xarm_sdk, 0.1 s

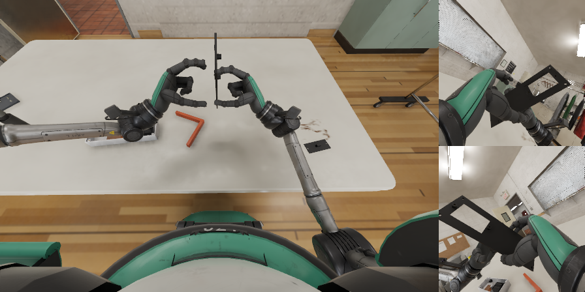R 480 1 215, 0 100 1, 86 -1 50, 65, tips 15 7 124, 23 87 125, 6 87 125, -10 43 56, -22 42 51. L 461 47 243, 3 -100 1, -87 -3 -50, 85, tips 15 4 124, 23 -97 125, 6 -96 126, -9 -40 66, -22 -39 60. Base. Head 0 52. Camera 137 0 494, 49 0 -87, 0 -100 0
right.set_servo_cartesian([480.2, 1.0, 215.1, 88.5, -59.9, -178.7])
right.set_gripper_position(574)
right.move_thumb(15.1, 7.1, 124.4)
right.move_index(23.4, 87.0, 125.4)
right.move_middle(5.9, 86.8, 125.1)
right.move_ring(-10.1, 42.8, 55.9)
right.move_little(-22.1, 42.2, 50.7)
left.set_servo_cartesian([460.7, 46.9, 242.7, -88.7, -60.0, -179.7])
left.set_gripper_position(755)
left.move_thumb(14.6, 3.5, 124.3)
left.move_index(23.5, -97.2, 125.1)
left.move_middle(5.9, -96.4, 125.6)
left.move_ring(-9.5, -39.9, 65.9)
left.move_little(-21.7, -39.2, 59.6)
base.move(0.0, 0.0, 0.0)
head.move(0.0, 52.1)

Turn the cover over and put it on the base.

right.set_servo_cartesian([480.1, 1.1, 215.2, 88.5, -59.9, -178.7])
right.set_gripper_position(441)
right.move_thumb(16.1, 29.1, 122.5)
right.move_index(22.7, 76.5, 125.2)
right.move_middle(5.9, 76.4, 124.1)
right.move_ring(-10.2, 43.0, 55.7)
right.move_little(-21.7, 42.2, 50.6)
left.move_thumb(14.6, 3.7, 124.2)
left.move_index(23.4, -97.2, 125.0)
left.move_middle(5.9, -96.5, 125.6)
left.move_little(-21.4, -39.2, 59.0)
base.move(0.2, 0.0, 0.0)
head.move(0.1, 52.1)
